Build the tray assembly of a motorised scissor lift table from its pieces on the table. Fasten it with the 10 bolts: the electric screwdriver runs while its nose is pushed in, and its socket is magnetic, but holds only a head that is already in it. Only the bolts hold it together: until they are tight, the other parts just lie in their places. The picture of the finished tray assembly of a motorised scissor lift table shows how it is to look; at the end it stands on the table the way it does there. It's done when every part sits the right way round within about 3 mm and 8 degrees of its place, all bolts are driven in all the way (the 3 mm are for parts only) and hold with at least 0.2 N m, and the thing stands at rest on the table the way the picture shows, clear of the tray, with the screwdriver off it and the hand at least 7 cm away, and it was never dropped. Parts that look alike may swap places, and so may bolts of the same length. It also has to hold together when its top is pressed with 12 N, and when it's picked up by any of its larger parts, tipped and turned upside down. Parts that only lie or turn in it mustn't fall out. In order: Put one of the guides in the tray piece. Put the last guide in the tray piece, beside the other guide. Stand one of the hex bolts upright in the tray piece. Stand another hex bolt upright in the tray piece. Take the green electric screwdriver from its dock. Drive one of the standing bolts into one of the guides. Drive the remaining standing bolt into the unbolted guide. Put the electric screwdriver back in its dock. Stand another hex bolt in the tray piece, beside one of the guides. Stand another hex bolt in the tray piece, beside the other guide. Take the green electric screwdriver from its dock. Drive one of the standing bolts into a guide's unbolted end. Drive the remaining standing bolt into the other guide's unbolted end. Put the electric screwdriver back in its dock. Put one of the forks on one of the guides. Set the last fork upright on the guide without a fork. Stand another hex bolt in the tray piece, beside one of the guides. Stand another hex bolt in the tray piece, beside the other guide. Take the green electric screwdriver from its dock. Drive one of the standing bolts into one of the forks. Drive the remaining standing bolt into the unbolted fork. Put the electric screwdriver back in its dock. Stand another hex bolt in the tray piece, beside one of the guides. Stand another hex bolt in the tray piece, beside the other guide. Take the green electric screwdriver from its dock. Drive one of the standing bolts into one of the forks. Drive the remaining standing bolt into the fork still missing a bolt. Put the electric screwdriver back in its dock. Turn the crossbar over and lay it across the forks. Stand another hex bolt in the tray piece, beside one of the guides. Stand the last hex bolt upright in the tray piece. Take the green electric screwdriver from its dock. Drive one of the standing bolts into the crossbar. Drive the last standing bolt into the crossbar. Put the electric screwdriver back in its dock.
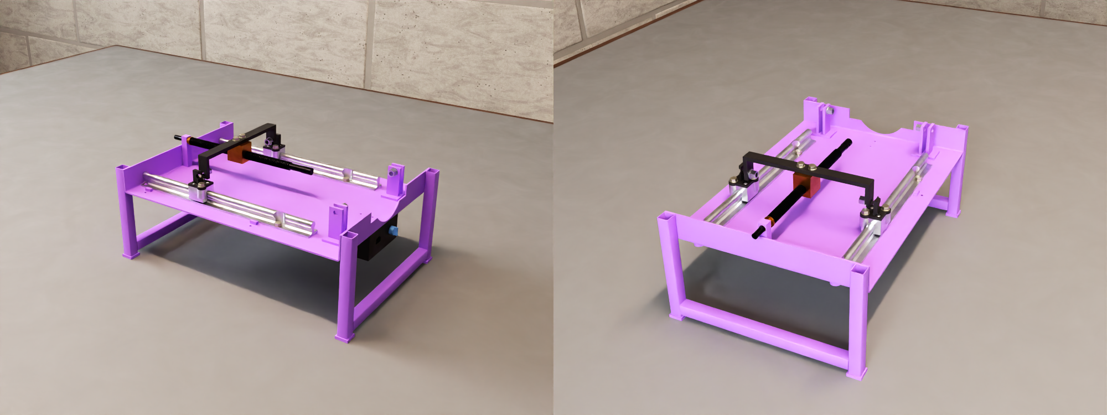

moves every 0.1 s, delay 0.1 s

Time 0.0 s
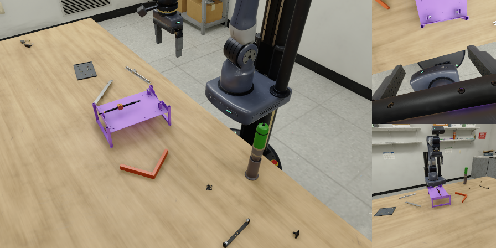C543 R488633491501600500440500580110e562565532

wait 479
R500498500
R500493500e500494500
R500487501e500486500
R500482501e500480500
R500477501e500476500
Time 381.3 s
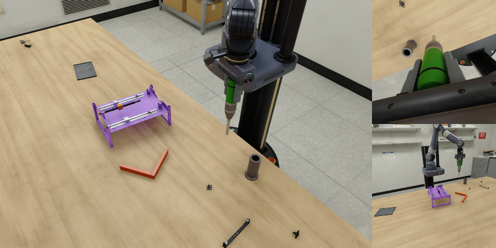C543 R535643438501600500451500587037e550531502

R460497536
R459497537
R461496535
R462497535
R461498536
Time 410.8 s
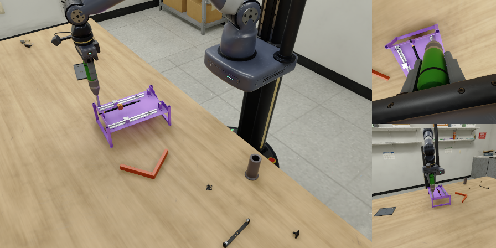C543 R418654482501600500450500587037e490560509

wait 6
R501502500500499500500
R501499500500497500500
R501496500500495500500
R500494501
R500494501
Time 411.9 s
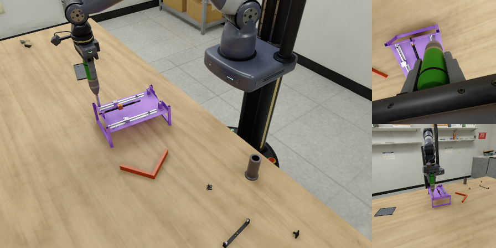C543 R418654482501600500446500584037e490560509

hold
hold
hold
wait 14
R501496501
R501494501
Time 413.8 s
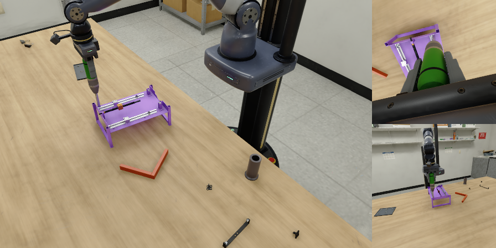C543 R418652482501600500446500584037e491560510

R502489501
R503485502
R508484504
R515486507
R525490513
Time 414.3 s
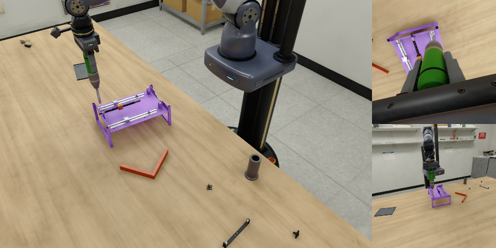C543 R421646483501600500446500584037e495555511

R534494518
R542497522
R546500524
R545504524
R541508522
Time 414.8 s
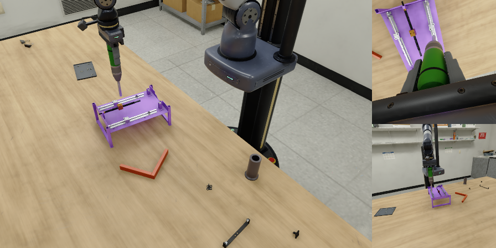C543 R443646495500600500446500584037e510540518

R530507516
R517503509
R508500504
R503499501
hold
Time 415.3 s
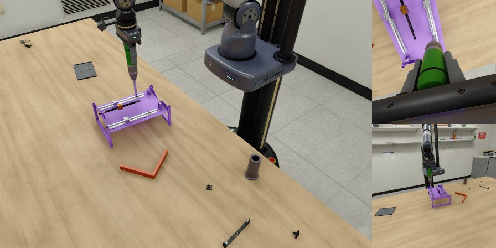C543 R453649499501600500446500584037e514537520

hold
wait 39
R501499501
R502500500
R502502500
R502503500
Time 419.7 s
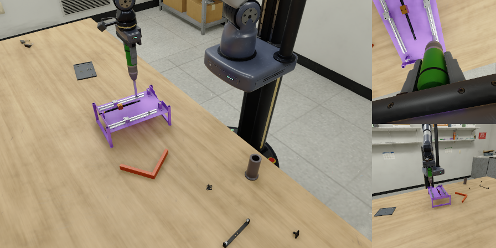C543 R453650499501600500446500584037e514537520

R501503500
R501504500
R501504500
R501503500
R501502500
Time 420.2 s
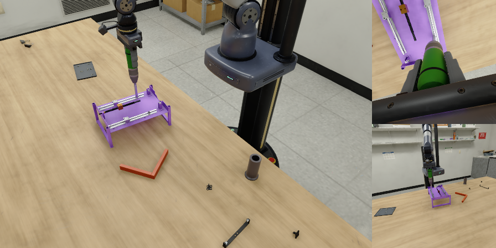C543 R453653499501600500446500584037e513538519

R501502501
R501504501
R501505501
R501504501
hold
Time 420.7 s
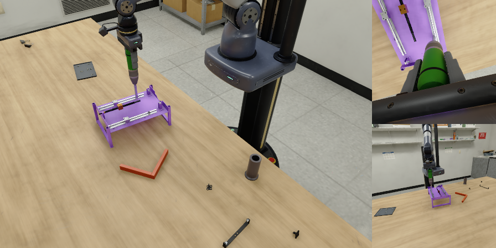C543 R453654499501600501446500584037e512539519

hold
hold
hold
R501503501
hold
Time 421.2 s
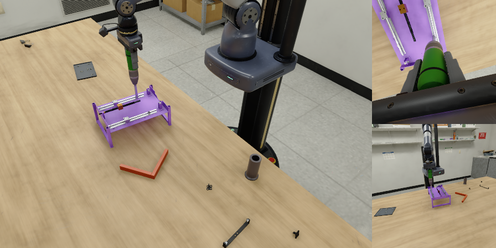C543 R453654499501600500446500584037e512539519

hold
R500502500
hold
hold
hold
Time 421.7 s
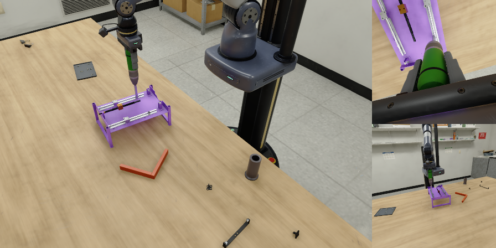C543 R453654499501600501446500584037e512539519

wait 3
R500500500500497500500
R500497500500495500500
R501495501499496500500
R501495501
R501494500
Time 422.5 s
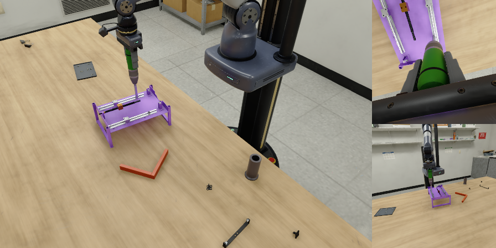C543 R453653499501600500442500581037e512538519

hold
hold
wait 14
R501496501
R501492500
R500488500
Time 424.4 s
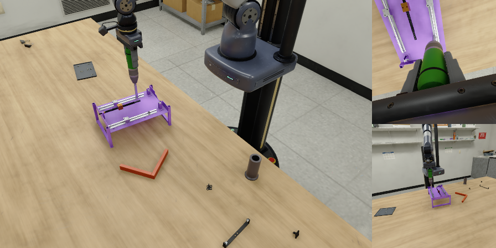C543 R453652499501600500442501581037e513538520

R502486499
R507487497
R513489493
R520491488
R527492483
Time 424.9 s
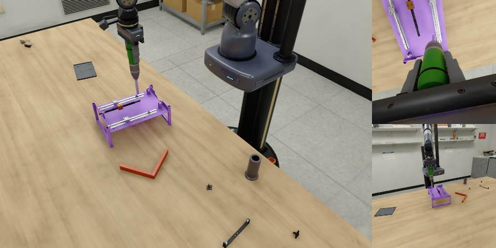C543 R457646496501600500442501581037e519534520

R533493478
R535493477
R534494479
R528494483
R518495489
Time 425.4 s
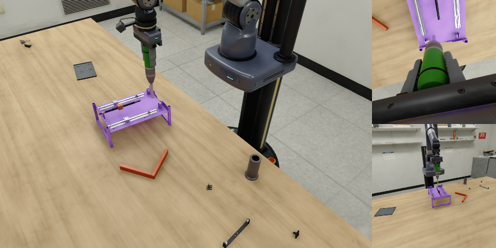C543 R474643484501600500442500581037e530530518

R509496495
hold
hold
hold
hold
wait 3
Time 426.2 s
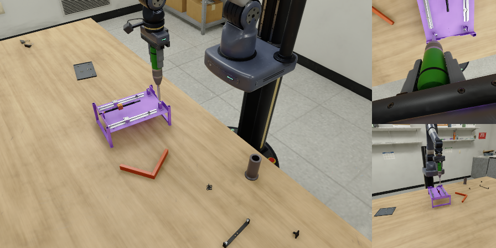C543 R478642482501600500442501581037e532530518

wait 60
R501499501
R502501501
R502502501
R502503501
R501504501
R501504500
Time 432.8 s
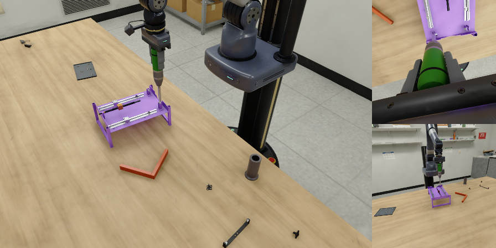C543 R478645482501600500442501581037e531530517

R501504500
R501503501
R500503502
R500504502
hold
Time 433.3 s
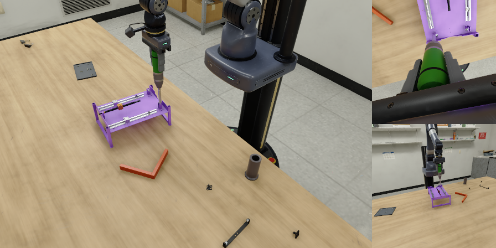C543 R478646482501600500442501581037e530531517

R501503501
hold
hold
R500501501
R501501501
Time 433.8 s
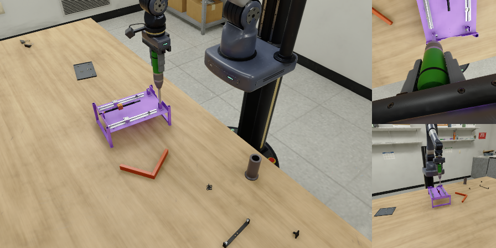C543 R478646482501600500442501581037e530531517

hold
hold
hold
R500502501
hold
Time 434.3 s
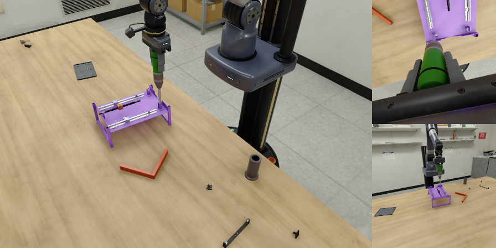C543 R478646482501600500442501581037e530531517

R500499501
R501495501
R501489502
R500484501
R500480501
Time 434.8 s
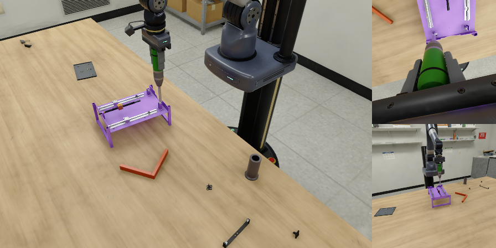C543 R478643482501600500442501581037e532530518

R501484500
R500491500
R500497501
hold
hold
hold
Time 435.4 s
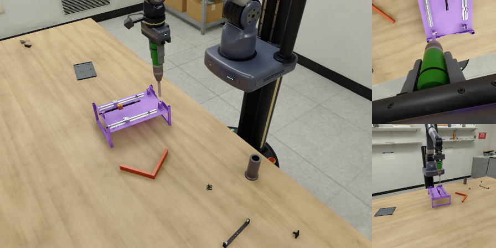C543 R478639482501600500442501581037e534529520

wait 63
R500499500
R500501500
R500504500
R500507500
R500508500
R500508501
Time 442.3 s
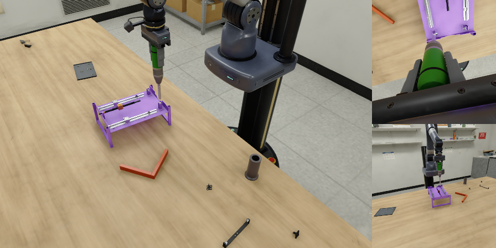C543 R478642482501600500442501581037e532530518

R500506501
R500505501
R500504501
R500503501
R501502501
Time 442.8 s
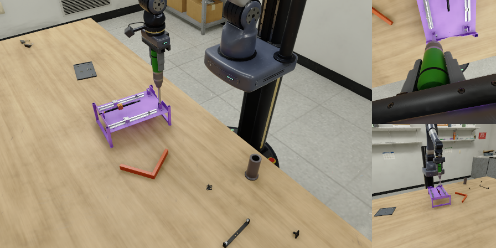C543 R478646482501600500442501581037e530531517

R501503500
R501504500
R500504500
R500504501500500500500
hold
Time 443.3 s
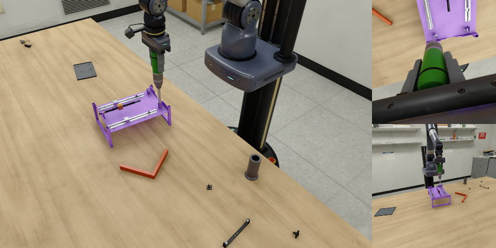C543 R478647482501600501442500581037e530531516

R500502500
hold
hold
hold
R501502501
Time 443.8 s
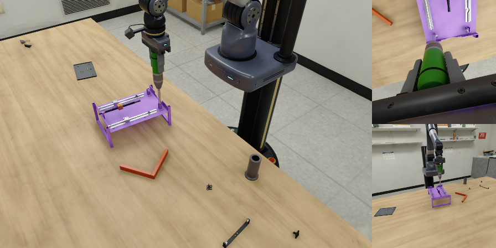C543 R478647481501600500442500581037e530531516

R502502501
hold
R500501501
hold
hold
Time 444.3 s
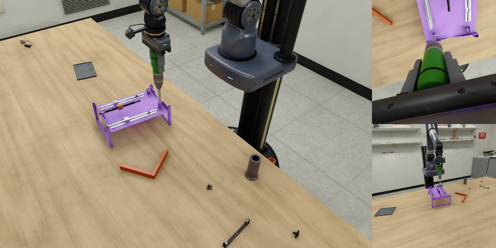C543 R478647481501600500442500581037e530531516

hold
R501502500
hold
R501501501
R501501502
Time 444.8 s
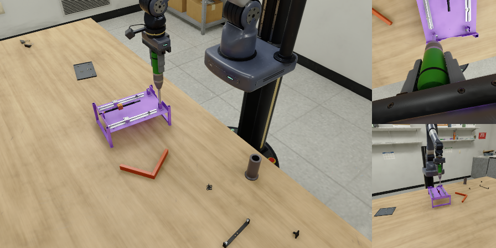C543 R478647481501600501442500581037e530531516

R500502502
R499501501
R500499500
R501496500
R500493501
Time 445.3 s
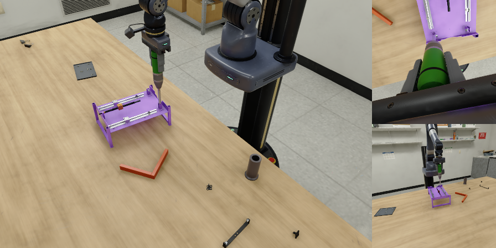C543 R478646481501600500442500581037e530531517

R500489501
R500484501
R500482500
R500485501
R500491501
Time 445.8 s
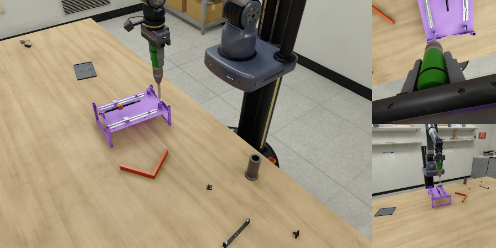C543 R478639482501600500442500581037e534529519

R500495501
hold
hold
hold
hold
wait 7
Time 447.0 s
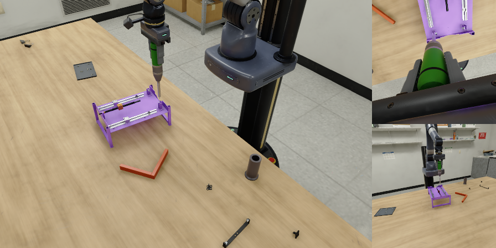C543 R478639482501600500442500581037e534529519

hold
hold
hold
hold
hold
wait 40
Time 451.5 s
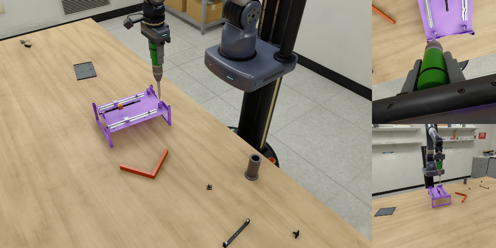C543 R478639482501600500442500581037e534529519

hold
hold
hold
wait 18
R499498500
R496498498
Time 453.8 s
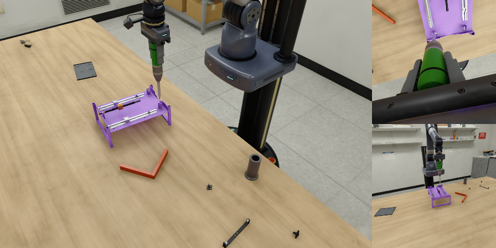C543 R478639482501600500442500581037e534529519

R489498494
R481497489
R473498485
R465500481
R461503477
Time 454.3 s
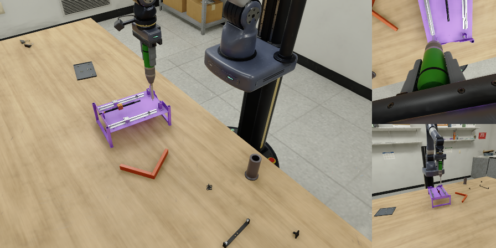C543 R468638476501600500442500581037e524534513

R459505474
R459506475
R459507476
R461508478
R463510480
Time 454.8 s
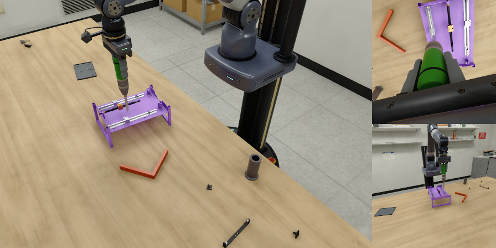C543 R445643462501600501442500581037e507548502

R471511484
R482511490
R492508495
R498505499
R500501501
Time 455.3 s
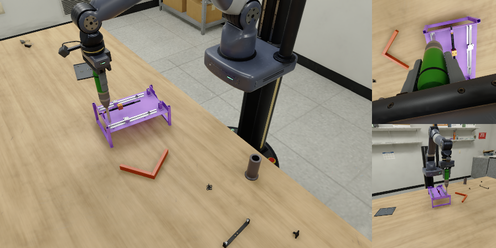C543 R433649456501600500442500581037e499557498

hold
hold
hold
hold
hold
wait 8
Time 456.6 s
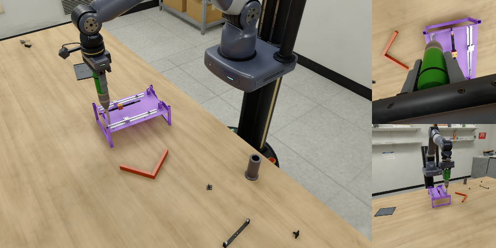C543 R433650456501600500442500581037e499557498

hold
hold
hold
hold
hold
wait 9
